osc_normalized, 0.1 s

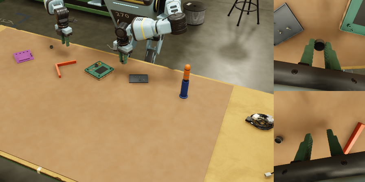R 399 -324 85, 1 0 -100, 30 95 0, 32. L 428 100 87, -1 0 -100, -29 -96 1, 22. Base. Camera 1850 788 1161, -71 -30 -64, -40 92 2

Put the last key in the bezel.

[-0.020, -0.128, -0.009, 0.000, 0.000, 0.000, 0.42, 0.035, -0.126, -0.006, 0.000, 0.000, 0.000, 0.79, 0.000, 0.000, 0.000]
